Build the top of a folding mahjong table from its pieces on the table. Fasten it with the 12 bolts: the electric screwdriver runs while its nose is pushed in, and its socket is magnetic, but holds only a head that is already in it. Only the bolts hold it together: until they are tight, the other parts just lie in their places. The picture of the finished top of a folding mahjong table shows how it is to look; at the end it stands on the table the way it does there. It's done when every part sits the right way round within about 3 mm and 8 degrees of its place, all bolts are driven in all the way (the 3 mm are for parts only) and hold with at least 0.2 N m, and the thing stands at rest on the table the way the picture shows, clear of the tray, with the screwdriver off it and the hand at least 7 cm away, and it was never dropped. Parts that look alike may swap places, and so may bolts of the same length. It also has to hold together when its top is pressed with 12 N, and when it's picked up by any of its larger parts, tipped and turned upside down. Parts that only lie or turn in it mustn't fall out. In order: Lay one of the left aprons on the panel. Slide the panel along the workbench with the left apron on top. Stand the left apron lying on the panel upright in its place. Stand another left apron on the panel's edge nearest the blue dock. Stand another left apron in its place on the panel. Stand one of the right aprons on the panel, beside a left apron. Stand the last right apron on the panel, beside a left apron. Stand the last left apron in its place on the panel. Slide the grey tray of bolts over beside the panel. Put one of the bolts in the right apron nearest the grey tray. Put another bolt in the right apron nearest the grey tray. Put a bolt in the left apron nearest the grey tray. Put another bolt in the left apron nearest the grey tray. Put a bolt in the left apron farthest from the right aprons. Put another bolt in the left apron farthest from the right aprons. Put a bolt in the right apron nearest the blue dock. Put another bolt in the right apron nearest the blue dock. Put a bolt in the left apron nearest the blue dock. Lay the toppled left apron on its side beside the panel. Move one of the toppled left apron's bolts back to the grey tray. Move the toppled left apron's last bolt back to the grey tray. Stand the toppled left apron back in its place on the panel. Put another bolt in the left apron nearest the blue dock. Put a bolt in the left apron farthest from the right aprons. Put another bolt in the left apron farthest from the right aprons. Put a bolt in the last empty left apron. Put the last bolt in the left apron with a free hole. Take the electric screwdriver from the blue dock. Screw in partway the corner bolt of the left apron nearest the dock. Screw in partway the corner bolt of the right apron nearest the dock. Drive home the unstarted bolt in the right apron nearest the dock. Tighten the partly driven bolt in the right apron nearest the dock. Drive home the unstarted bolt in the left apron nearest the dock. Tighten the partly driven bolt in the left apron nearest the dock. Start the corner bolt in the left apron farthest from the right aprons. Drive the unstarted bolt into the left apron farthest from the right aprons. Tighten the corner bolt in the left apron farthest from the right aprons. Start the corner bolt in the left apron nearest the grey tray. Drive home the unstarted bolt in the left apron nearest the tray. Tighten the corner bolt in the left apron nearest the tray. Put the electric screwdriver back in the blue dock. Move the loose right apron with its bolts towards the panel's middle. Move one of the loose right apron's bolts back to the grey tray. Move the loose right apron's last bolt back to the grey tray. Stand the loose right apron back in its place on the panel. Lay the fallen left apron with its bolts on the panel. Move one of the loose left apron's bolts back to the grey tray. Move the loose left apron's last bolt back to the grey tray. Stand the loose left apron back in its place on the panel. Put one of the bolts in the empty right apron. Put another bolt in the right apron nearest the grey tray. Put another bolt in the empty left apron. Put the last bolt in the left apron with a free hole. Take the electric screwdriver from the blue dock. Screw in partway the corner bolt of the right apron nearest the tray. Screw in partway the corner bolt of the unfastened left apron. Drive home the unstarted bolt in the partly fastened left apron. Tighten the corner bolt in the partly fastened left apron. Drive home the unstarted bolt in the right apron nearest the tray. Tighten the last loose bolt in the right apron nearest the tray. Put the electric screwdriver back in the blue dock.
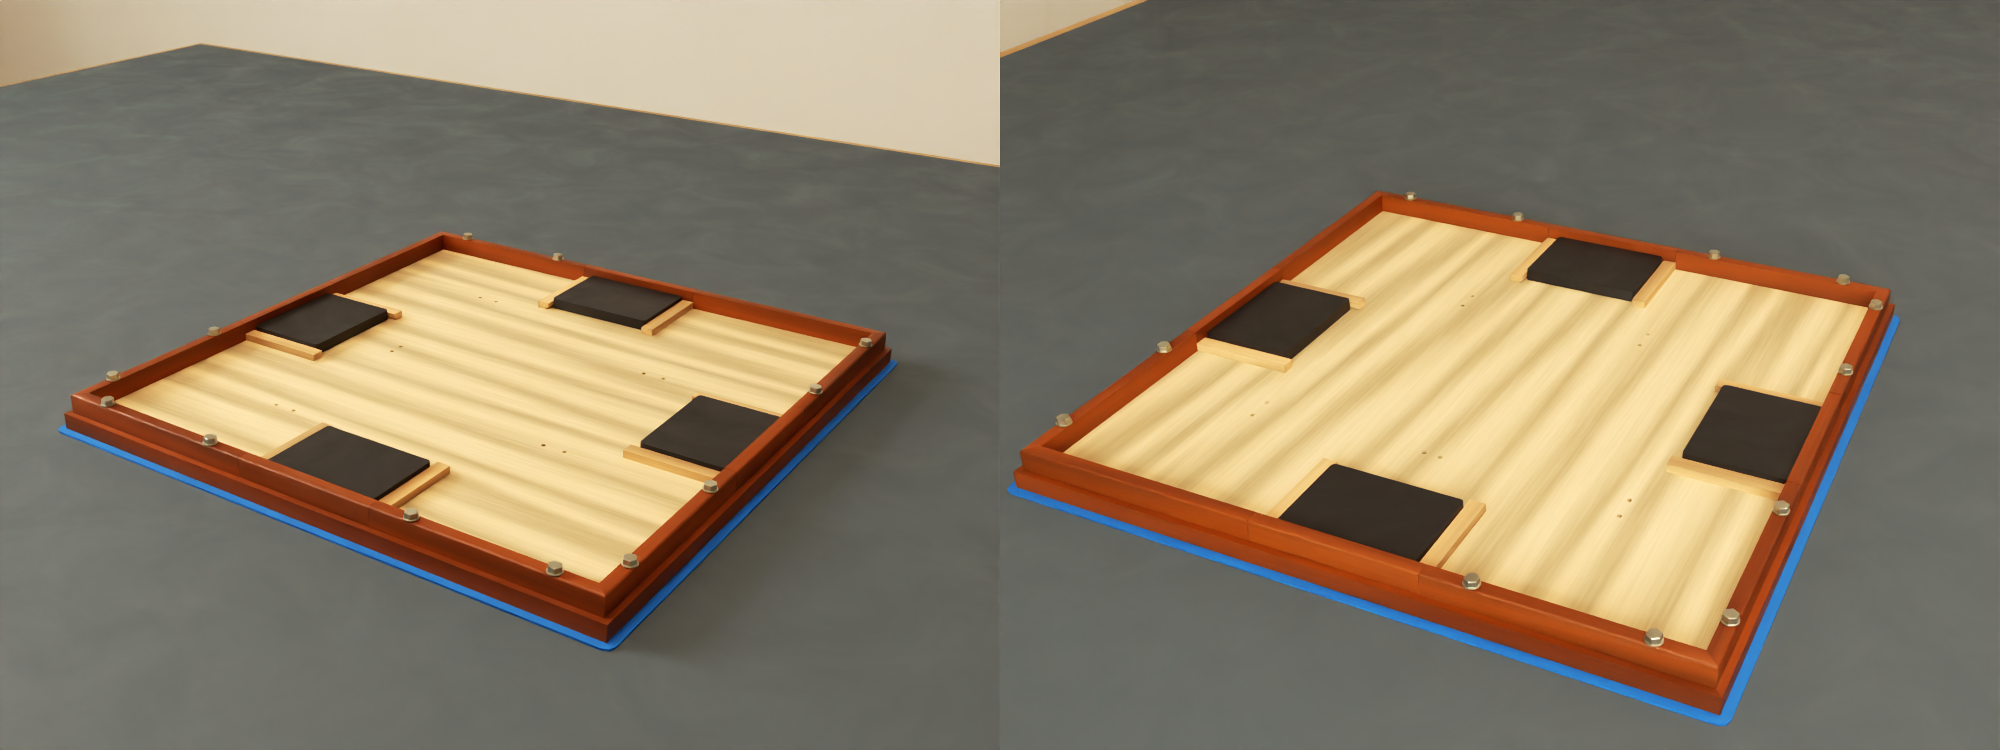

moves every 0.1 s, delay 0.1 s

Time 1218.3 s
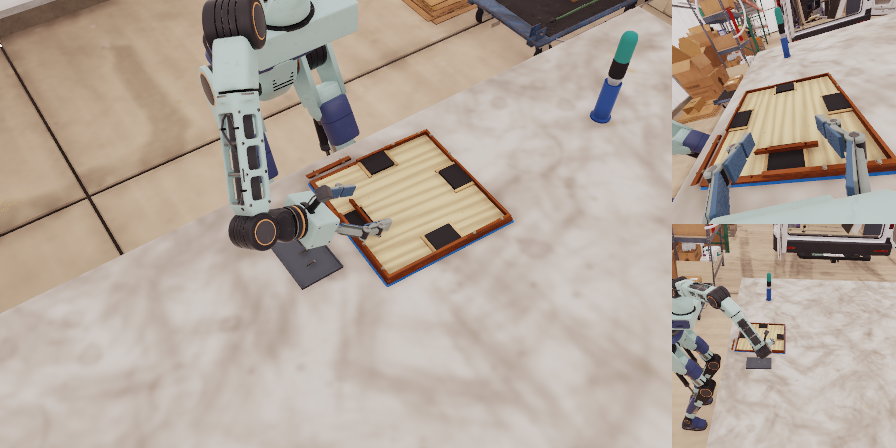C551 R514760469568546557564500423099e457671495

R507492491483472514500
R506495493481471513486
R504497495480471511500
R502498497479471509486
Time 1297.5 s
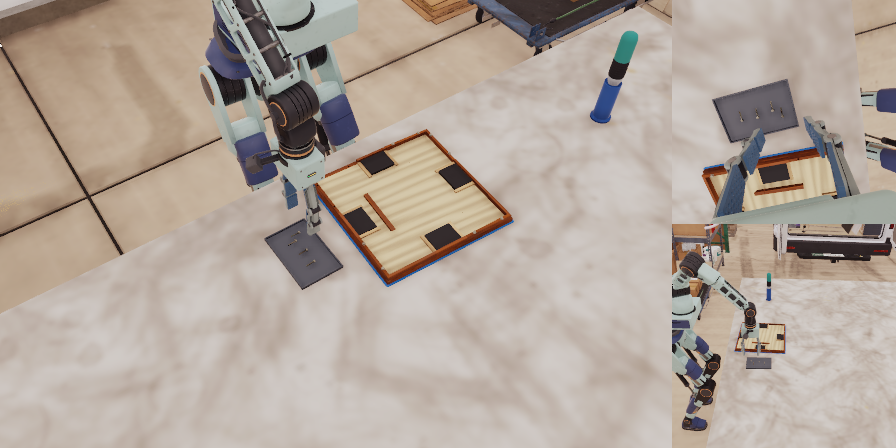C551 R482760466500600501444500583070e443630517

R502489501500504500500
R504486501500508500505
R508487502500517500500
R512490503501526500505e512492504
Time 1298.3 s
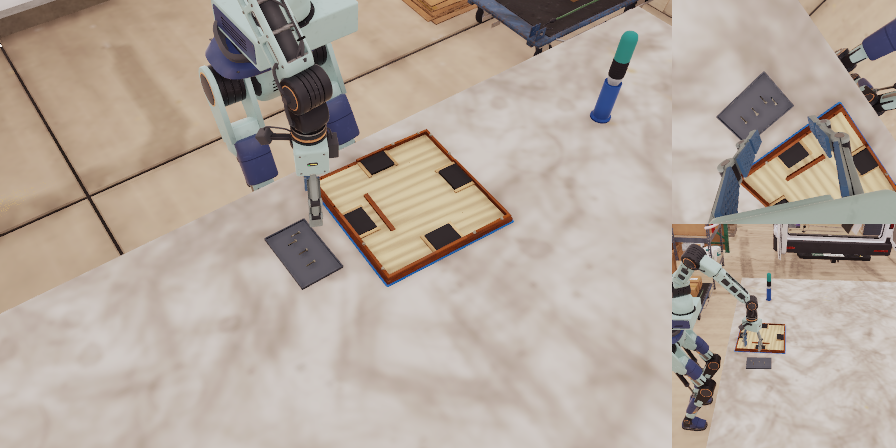C551 R489754469501600501501499600085e454623521

R517502504500538499500
R518502504500539499504
R518502504500539500500
R518503505500539500505e522497501
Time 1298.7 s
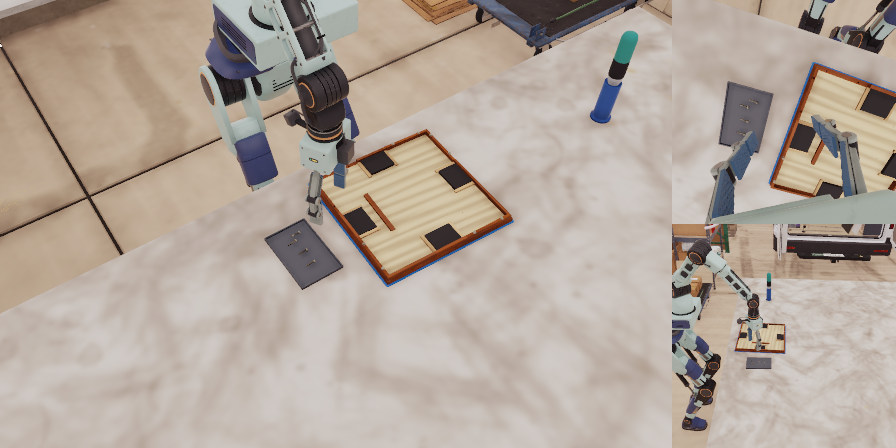C551 R496755470502600500549499587096e461621521

R517504505499538500500
R516504505499538500504
R518504505500538500500
R517504505500538500504
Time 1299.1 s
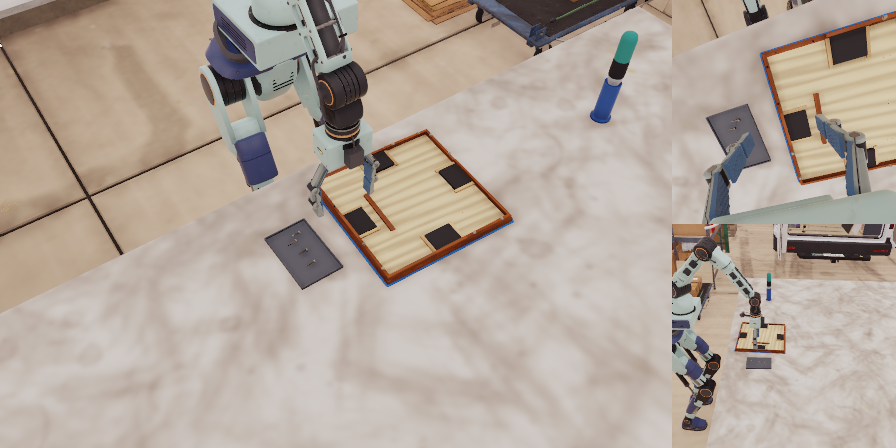C551 R504756472501600499592500539106e474620523

R518505504499539500500
R518505504499538500505
R517506505500539500500
R517506505500539500504
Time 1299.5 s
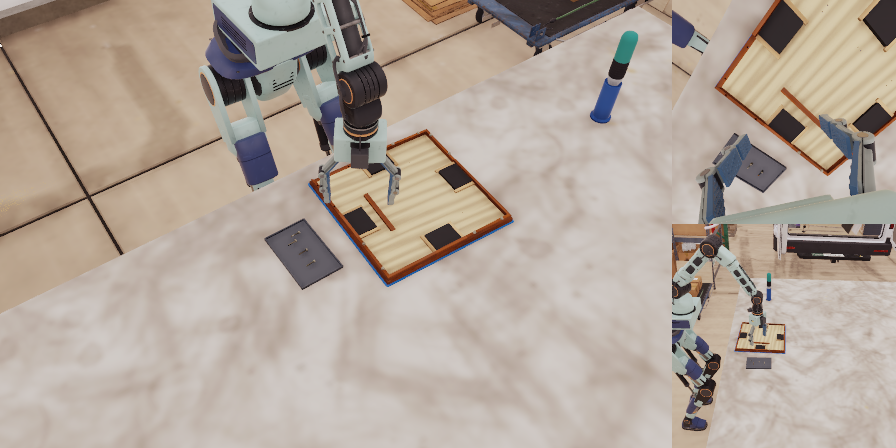C551 R511758474500600498599500489118e483620524

R518506505499538500500e522504503
R518507504499538500503
R515511504500535500500
R513514504500530500500
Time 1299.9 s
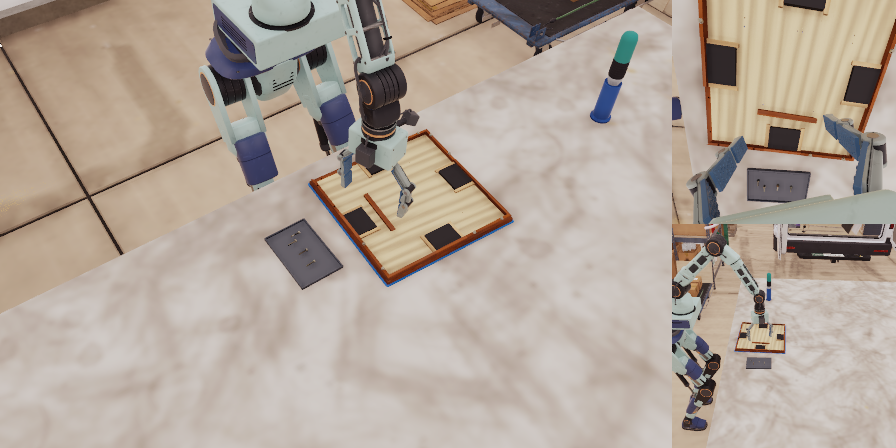C551 R519761476498600498572500431126e496623526

R509515503500521500500
R506515501499513500500
R503512500
R501508501500501500505
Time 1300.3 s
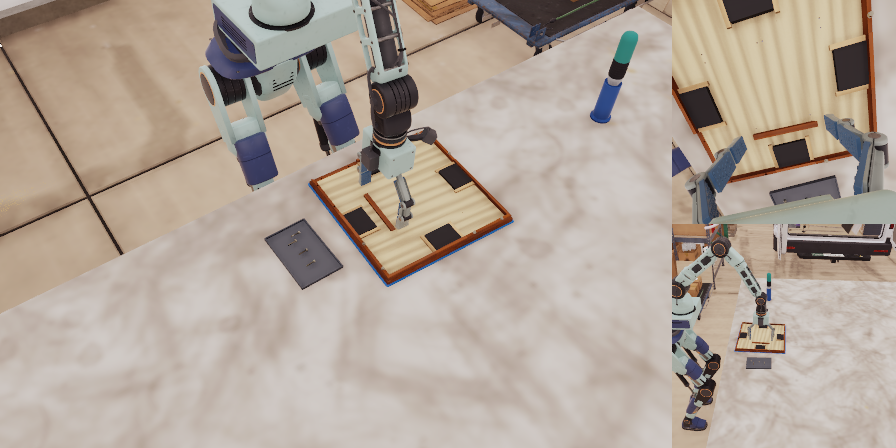C551 R523768477497600498549500413126e502627525

R500503500
hold
R500500500500500500497
hold
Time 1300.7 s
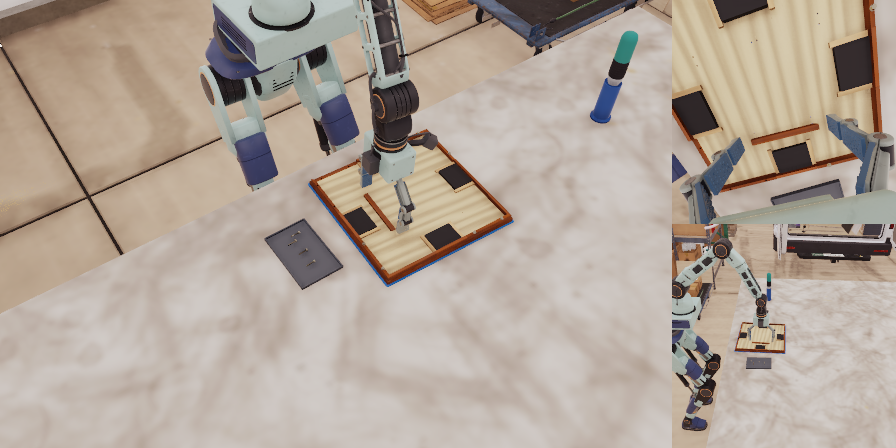C551 R523769477497600498549500413131e502627524

hold
hold
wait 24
R499501500500500500496
R499503500
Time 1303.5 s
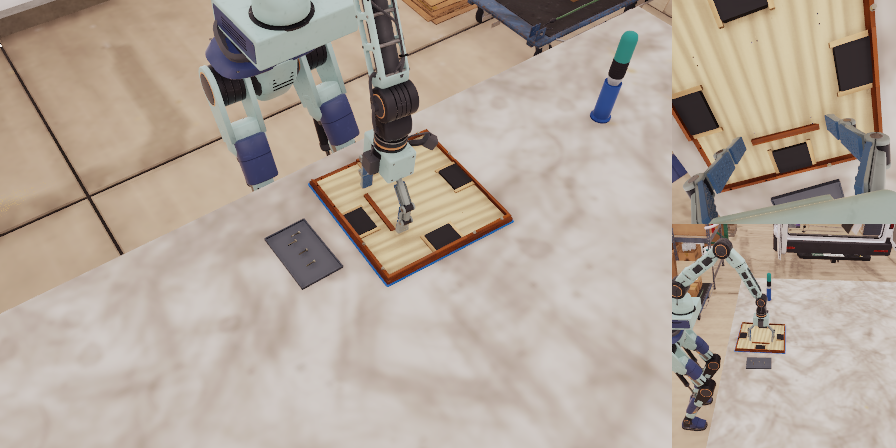C551 R523769477497600498549500413128e502628524

R499505500500500500493
R500505500
R500504500
hold
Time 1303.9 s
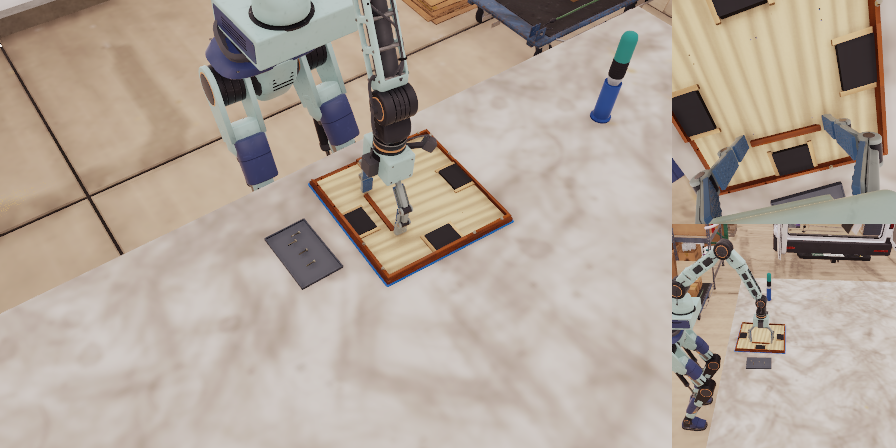C551 R523771477497600498549500413121e503629523

R500501500
hold
hold
R500500500500500500483
hold
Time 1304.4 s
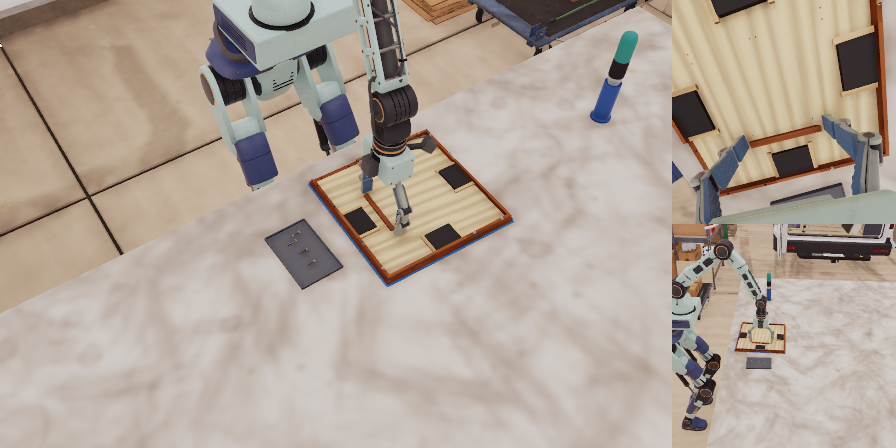C551 R523772477497600498549500413118e503629523

hold
hold
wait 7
R500500500
R500498500
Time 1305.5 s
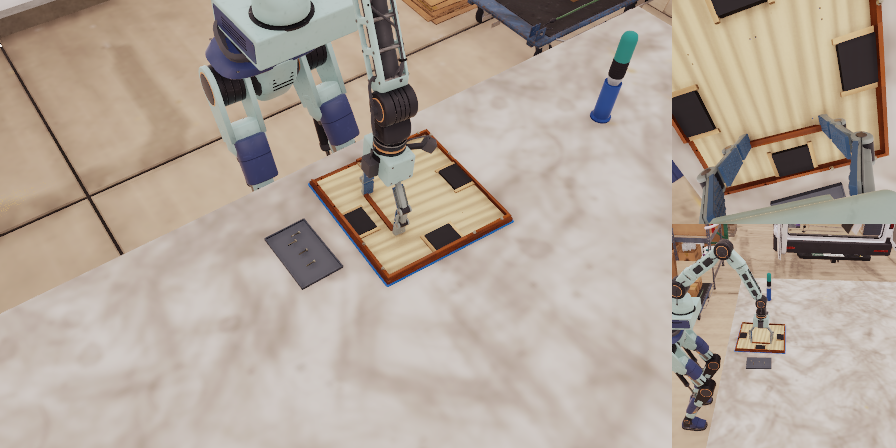C551 R523772477497600499549500413113e503629523

R500494500500500499500
R499489500501500498500
R498486499503500495500
R496487497507500488500
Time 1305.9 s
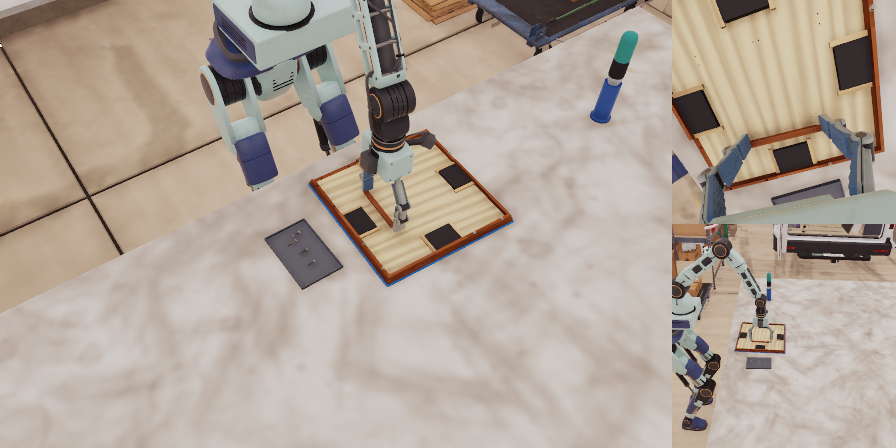C551 R523768477499600499549500413113e501627524

R494489496511499481500
R491492495515499474500e430514470
R491495494518499469500
R491496493518500466500
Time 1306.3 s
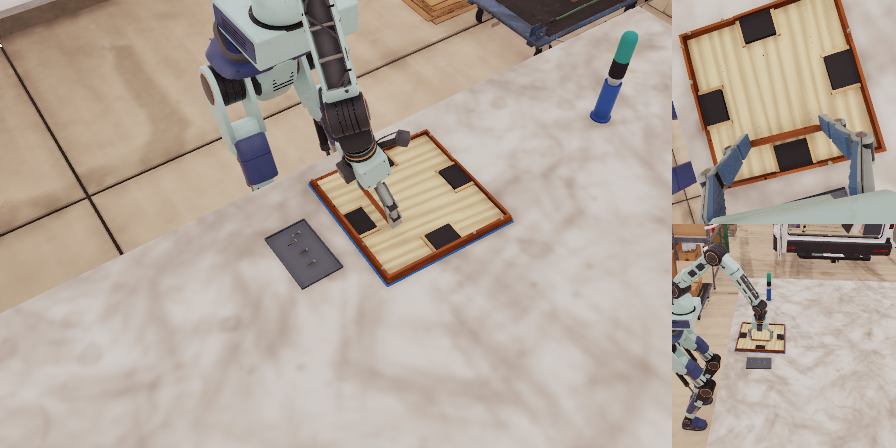C551 R519764476533592521551501414113e472632512

R490497492518500466500
R490497493518500466500
R490499493518500468500
R491502495516500473500
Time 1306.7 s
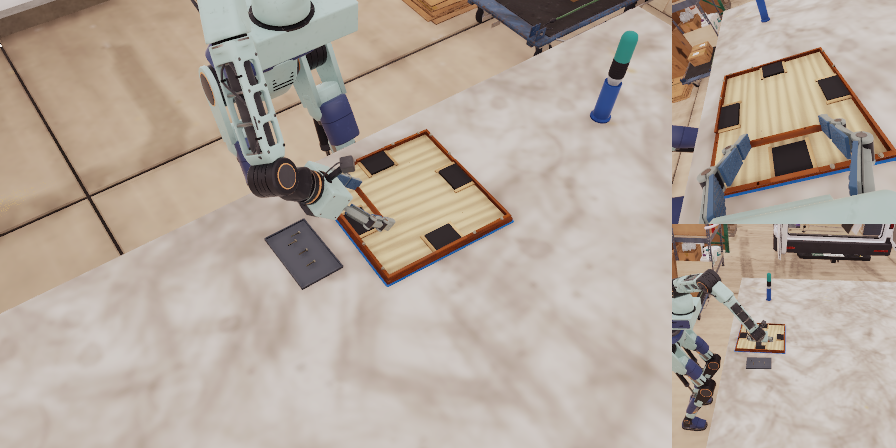C551 R515762472570558542551500414113e446658500

R493506496512500479500
R495511498508500486500
R497513499504500492500
R499512500
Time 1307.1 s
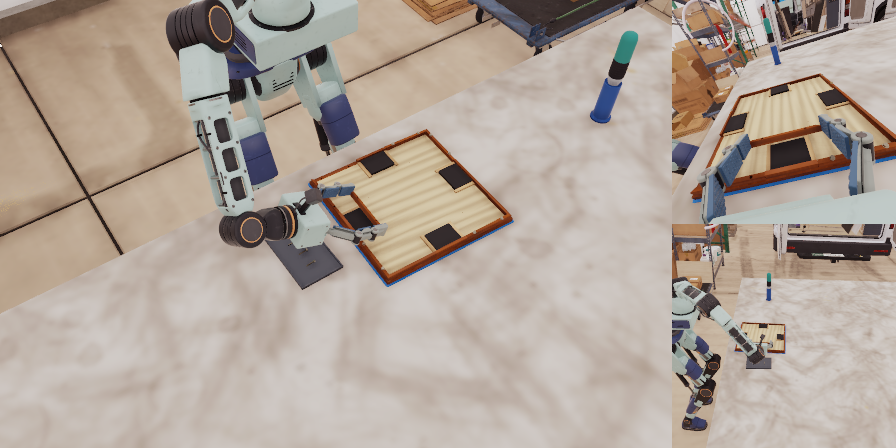C551 R513766471580535548552500414113e441679497

R500509500
hold
R500502500
R500501500
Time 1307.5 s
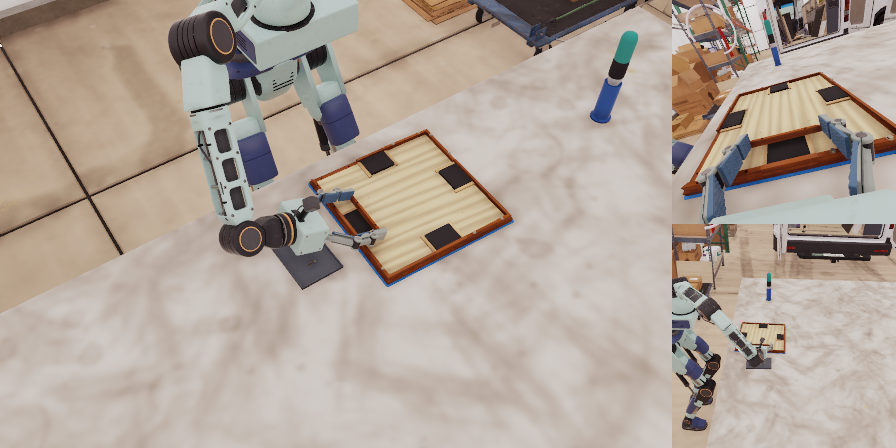C551 R513769471581535548551499414113e441681497

hold
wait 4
R500500500500500500514
R500500500500500500509
hold
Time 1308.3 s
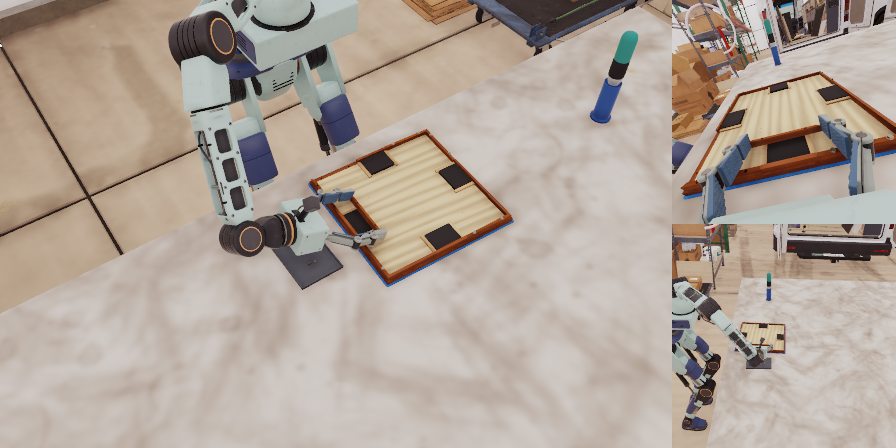C551 R513769471581535548551499414116e441681497

hold
hold
R500498500
R500496500
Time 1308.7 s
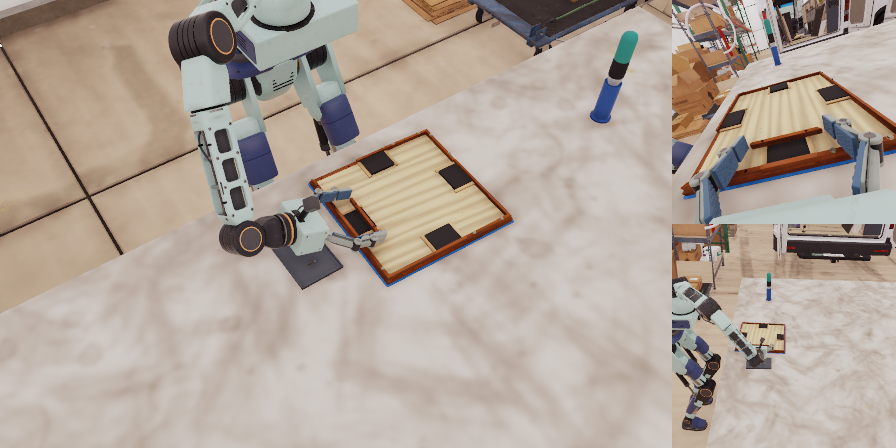C551 R513769471581535548552499414122e441681497

R501490500500499501503
R502483500499497502490
R506479499496491505500
R510476498493485509476
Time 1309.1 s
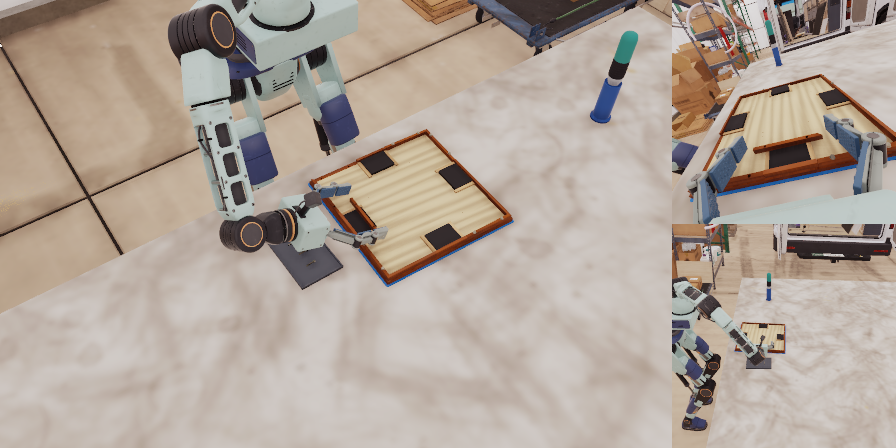C551 R513763471578537550554500416119e444674497

R513478499490479513500
R514482499486474515488
R512487499483472514500
R510490499482471512485
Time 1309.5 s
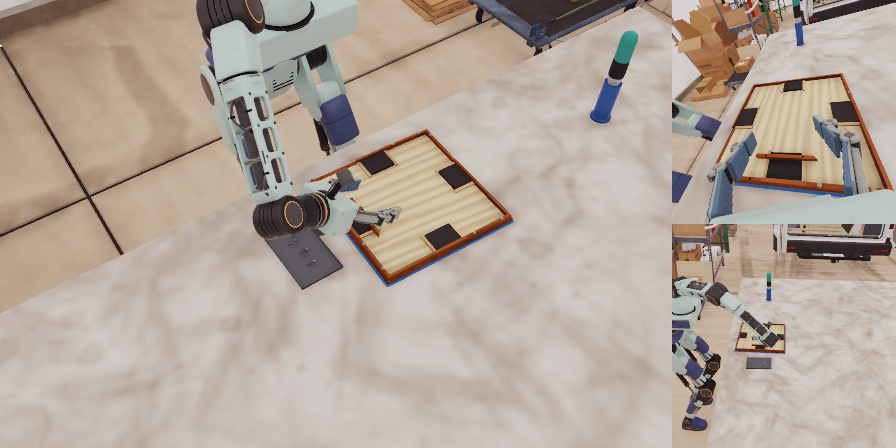C551 R519755471550560563579499438087e464662496

R506493499480471511500
R503497500479471509486
R500499501479472506500e522466516
R497501500478472504486
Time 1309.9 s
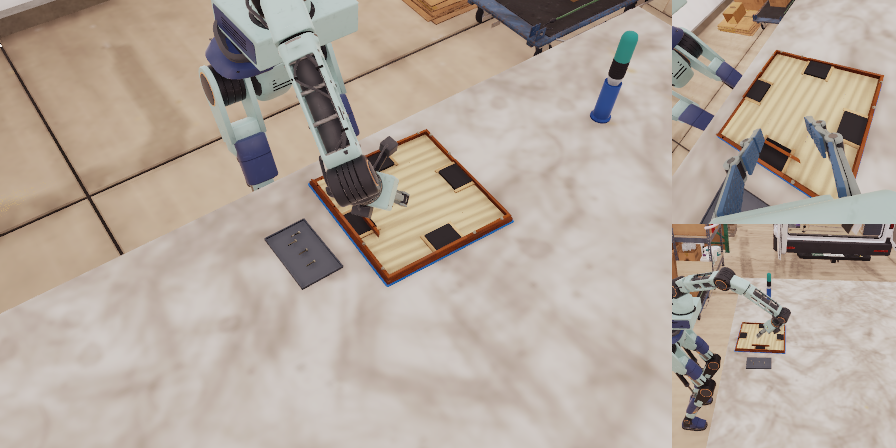C551 R521752471517581557596499473065e476652500

R495503500477471501500
R493505502478471499488
R490509502479472497500
R488514502479474495494
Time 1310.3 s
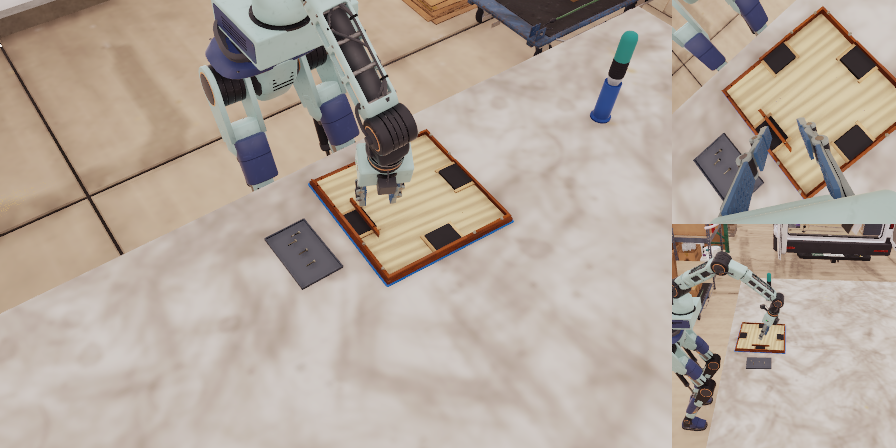C551 R518754471495597525598499522040e480632512

R489517502483478494500
R491518502488483494500
R494516501493490496500
R497510500497496498500
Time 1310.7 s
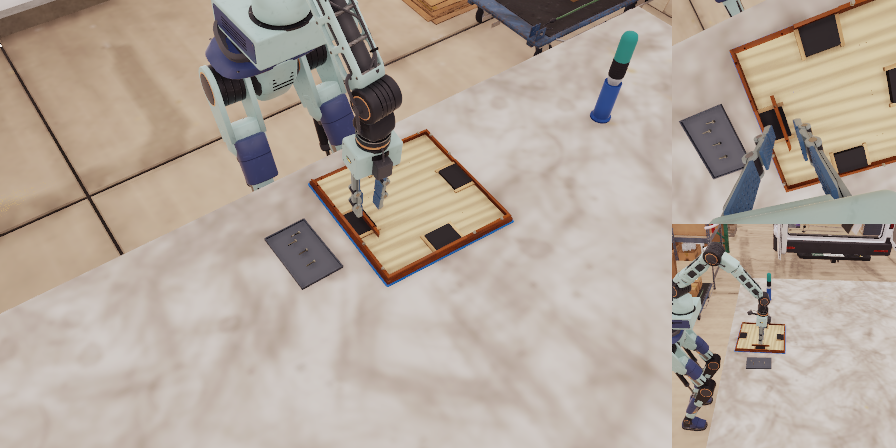C551 R514762472500600502587499550035e477626516

R500505500499499500500
hold
hold
hold
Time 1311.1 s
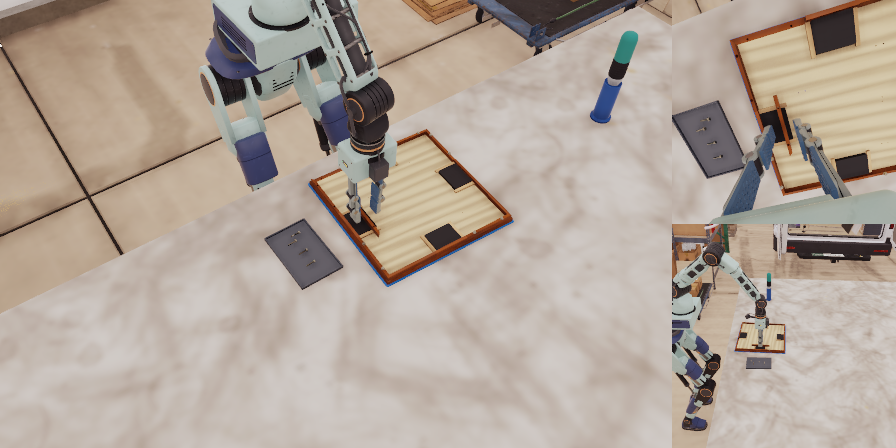C551 R514764472500600500586500552035e477627516

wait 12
R500501500500500500491
R500502500
R500504499500500500485
R500507499500501500500
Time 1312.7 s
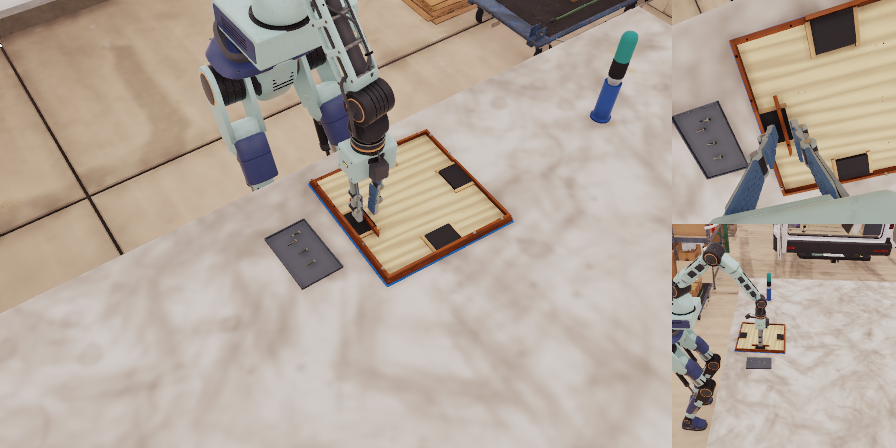C551 R514764472500600500586500552023e477627515

R500508500500501500497
R500506500
R499503500
hold
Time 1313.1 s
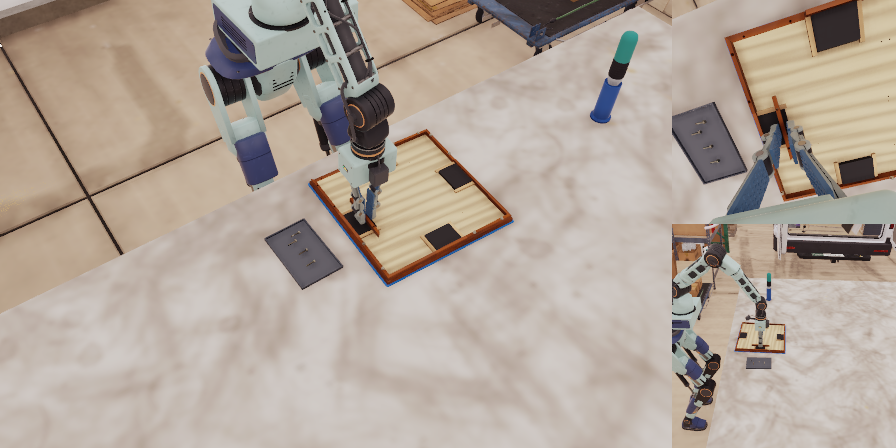C551 R514767472500600500586500551013e478629514

hold
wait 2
R500500500500500500487
hold
hold
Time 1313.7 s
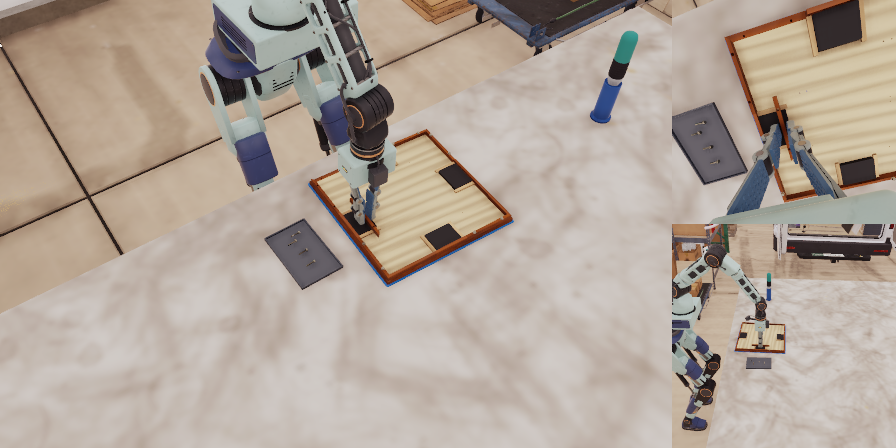C551 R513767472500600500586500551009e478629514

hold
hold
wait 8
R500498500
R500496500
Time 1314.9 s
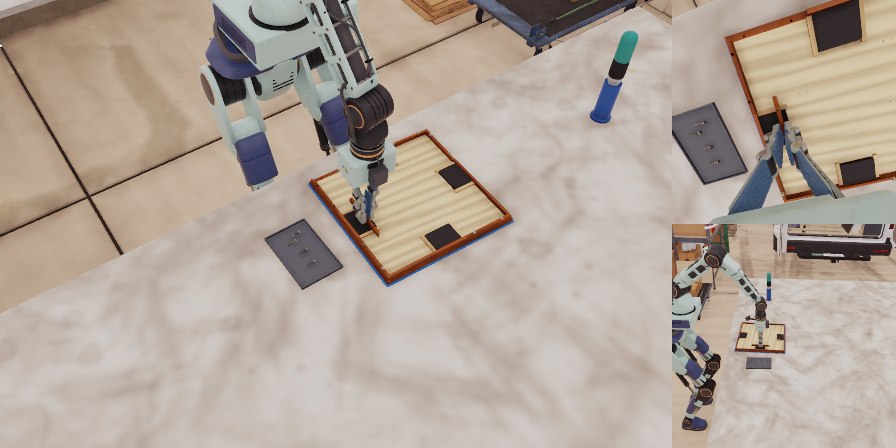C551 R513767472500600500586500551005e478629514

R500491501500501500500e494496504
R499487503500503500500
R496485508500510500500
R494486513500517500500
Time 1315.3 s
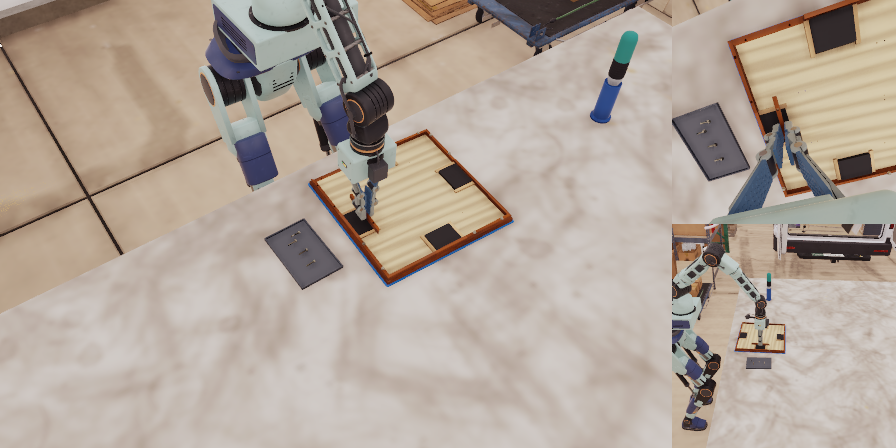C551 R513764472500600500587500549005e476627516

R491489519500525500500
R489492524501531500500
R488495527501534500500
R487498527501535500500
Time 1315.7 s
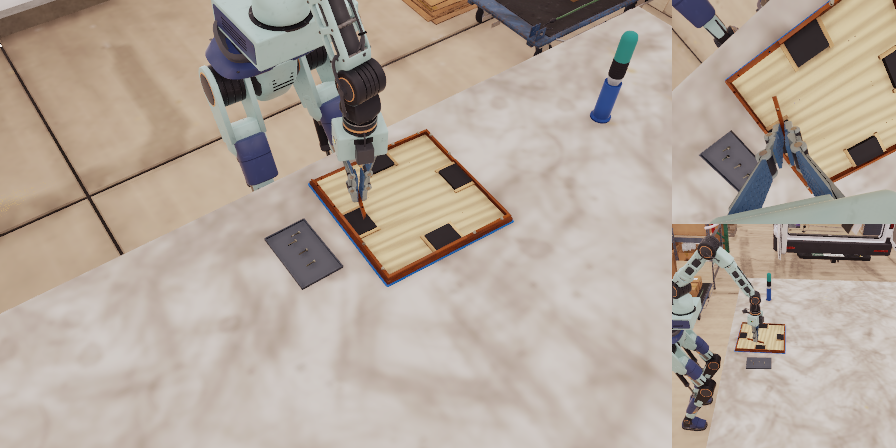C551 R510759480500600500599500515005e477619524

R487499527500535500500
R487500528500535500500
R488501528501535501500
R488502527501535501500
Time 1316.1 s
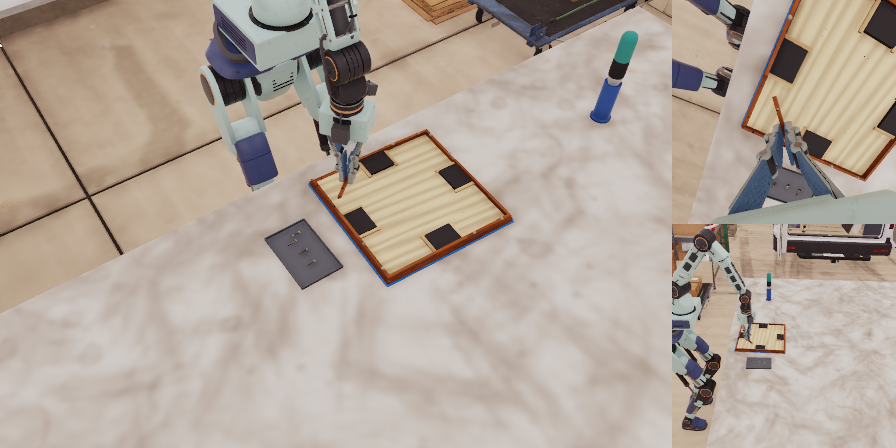C551 R504758492501600499593499463005e480613533

R488505525500533500500
R488509523500530500500
R491512517500523500500
R494513512501516501500
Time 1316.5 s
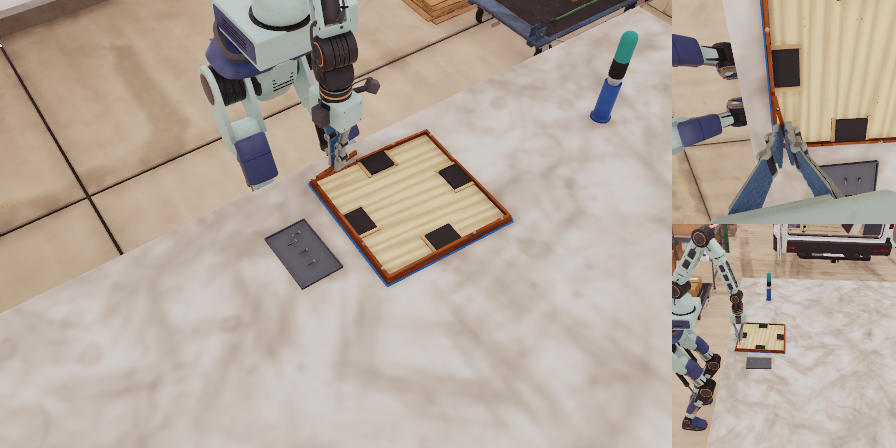C551 R498761504500600500561500421005e484611537

R497511507501508501500
R499508503
R500504500
R500502500499500499500
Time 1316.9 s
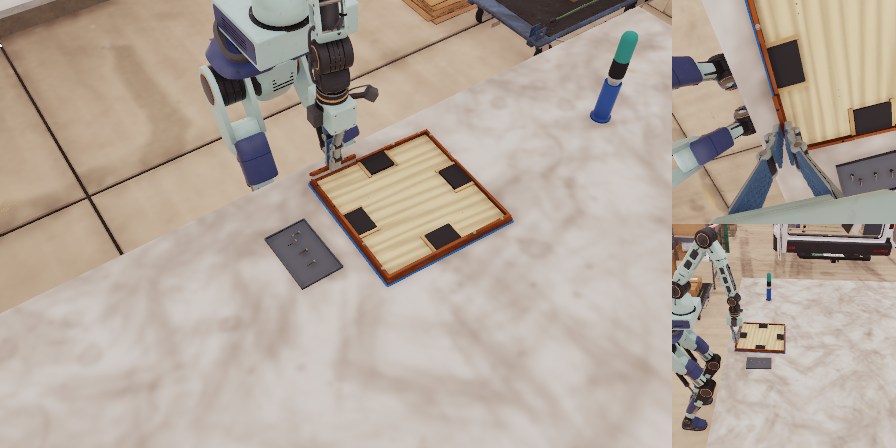C551 R497765506499600500552501415005e486613535

R500500500
hold
hold
hold
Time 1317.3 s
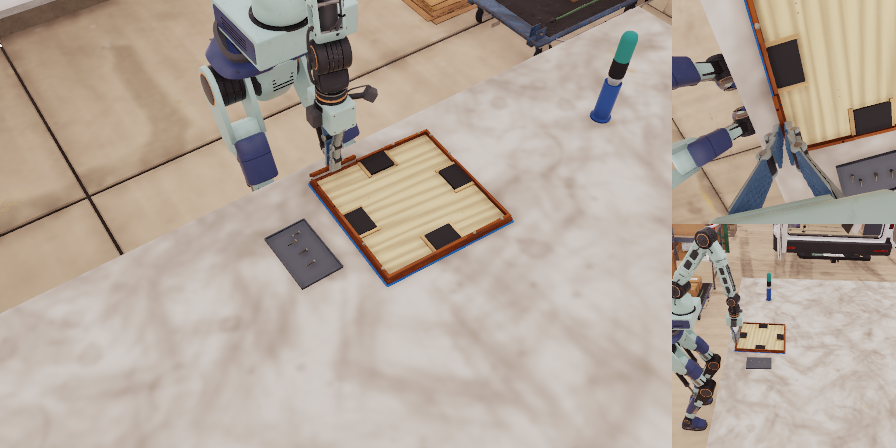C551 R497765506500600499552499414005e486613535

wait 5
R500501500
R500503500
R500505499
R501507499
R502506499
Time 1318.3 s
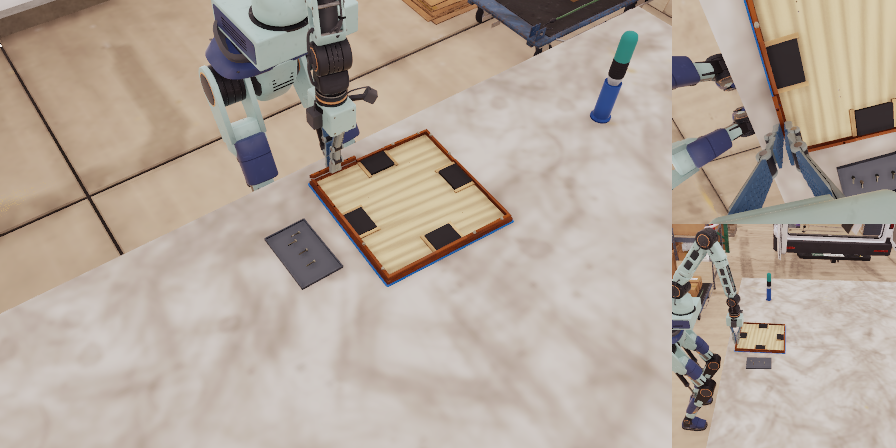C551 R497767506500600500552500415005e487614533

R502504499
R501502499
hold
R500501500
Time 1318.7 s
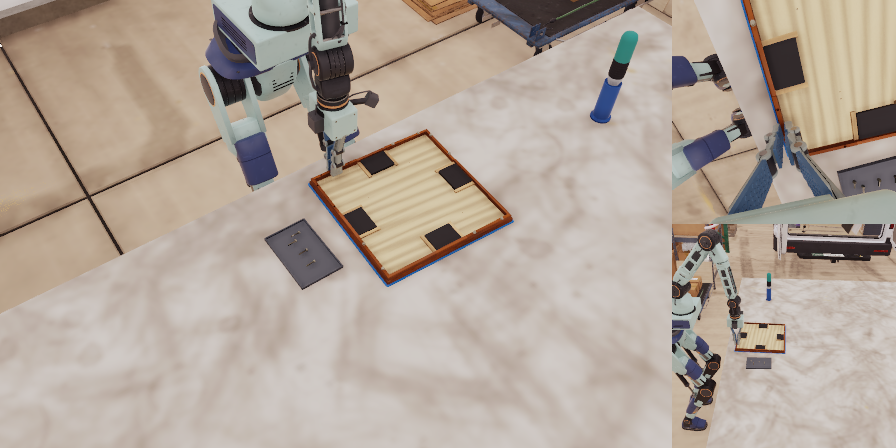C551 R497769506500600499552499414005e487615532

hold
hold
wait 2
R500500500500500500514
R500500500500500500507
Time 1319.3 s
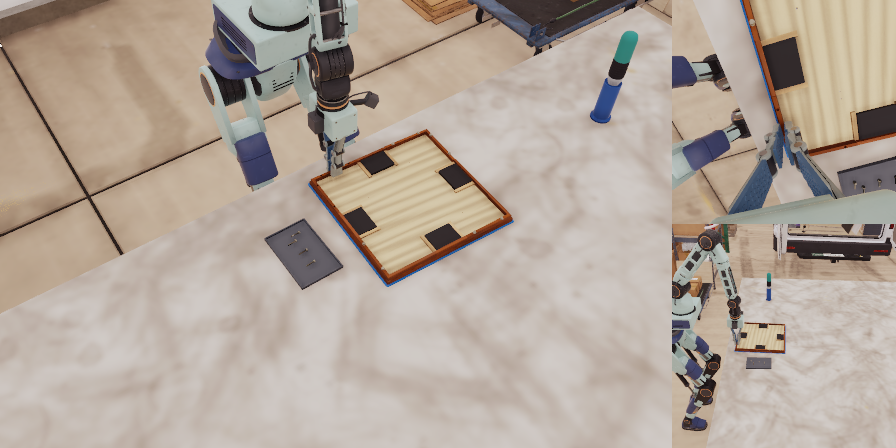C551 R497769506500600499552499415005e487615532

hold
hold
hold
hold
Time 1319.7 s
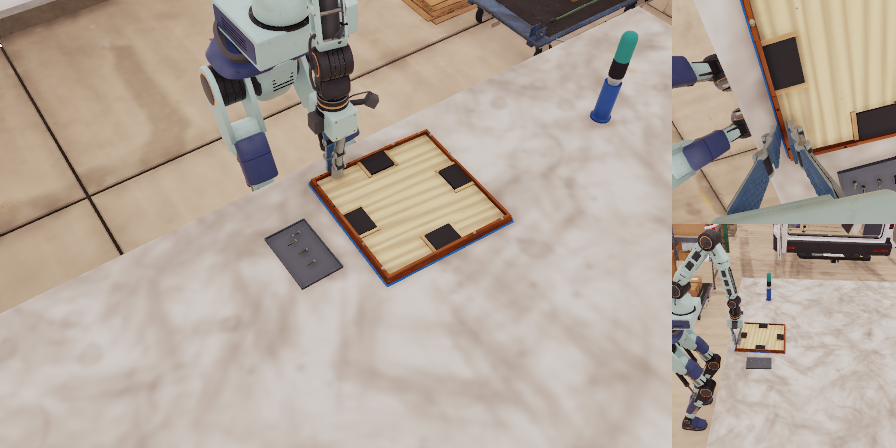C551 R497769506500600499552499415013e487615532

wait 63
R500498500
R500495500
R500491499501498500500
R500487497501496499504
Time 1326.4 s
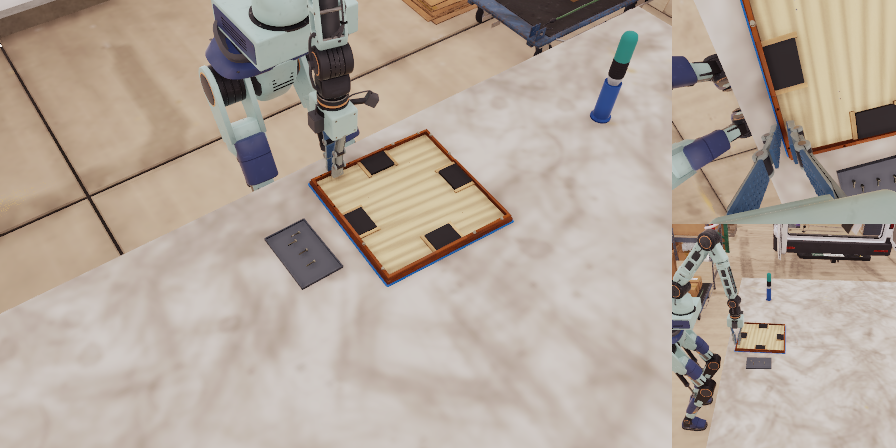C551 R497768506500600499552499414013e487614533

R500485491502489497500
R501486486504480495500e468498494
R501488480506472494500
R500492477508467493500
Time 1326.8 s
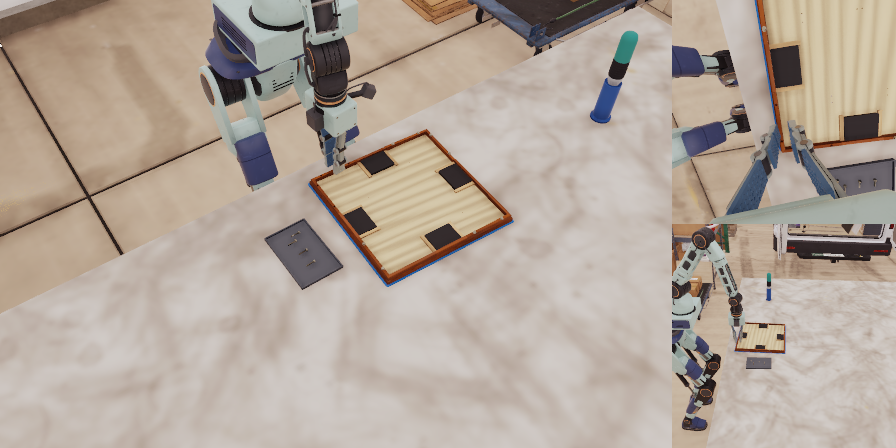C551 R498762502504600503566500425017e479612534

R500495477510464493500
R498497477510463494500
R497498478510463496500
R497499479511464498500
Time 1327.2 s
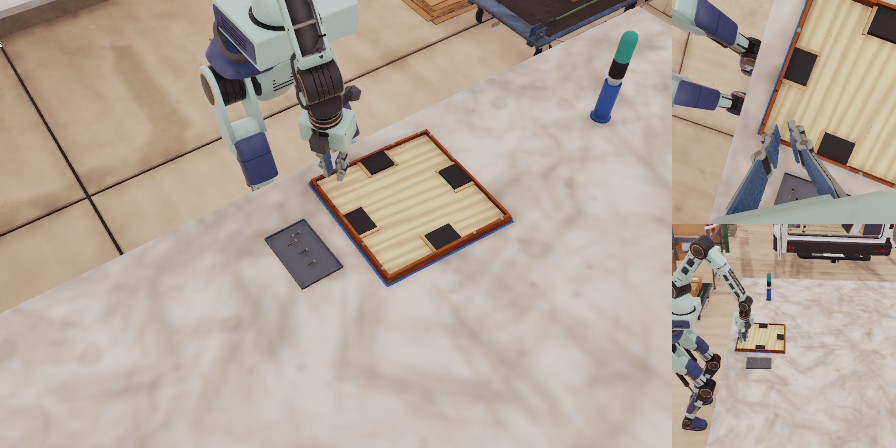C551 R498759493507598520595500467017e467619523

R497499481511464500500
R496499482511463501505
R494500482511463503500e513531476
R493501483510464505500
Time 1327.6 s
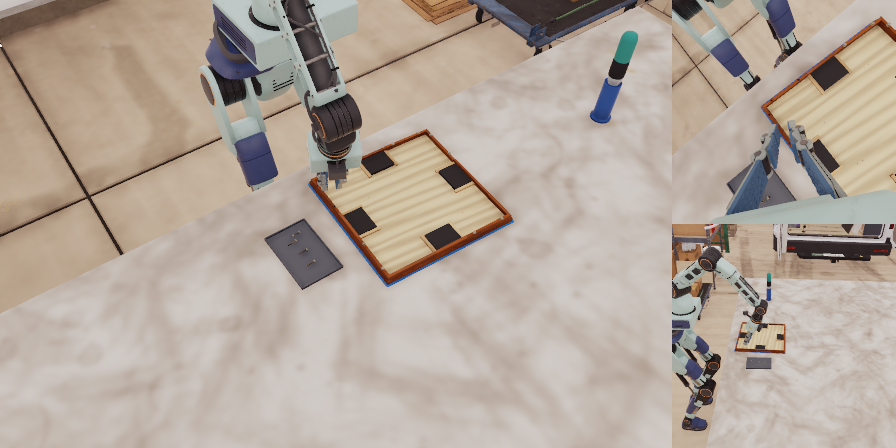C551 R496758483489592538596499529022e470635509

R493501484509464506500
R492501485509463507500
R491502486508463508500
R490502487506463510500
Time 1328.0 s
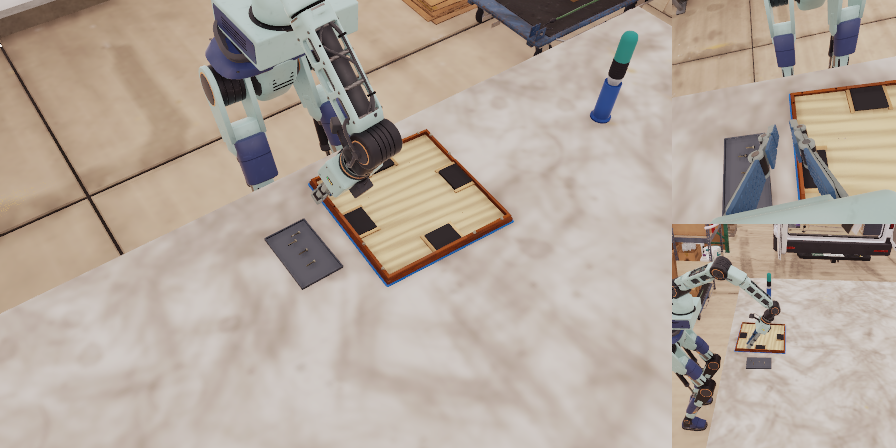C551 R492759476461584537567499574022e480645504

R490502488504463511500
R489503488503463511500e523502504
R488503489502463511500
R488504490501463511505
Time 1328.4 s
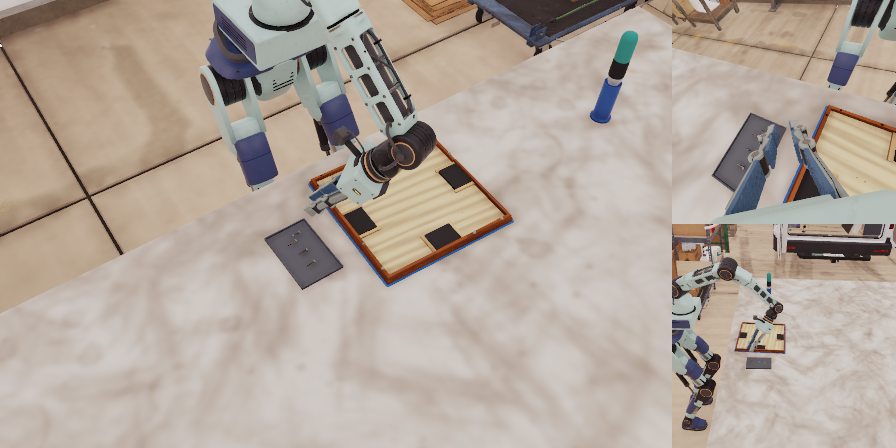C551 R487760471434574513519499598022e490646506

R489506491499464511500
R488508492497465511500e517494509
R489511495497470509497
R492513497498478506500
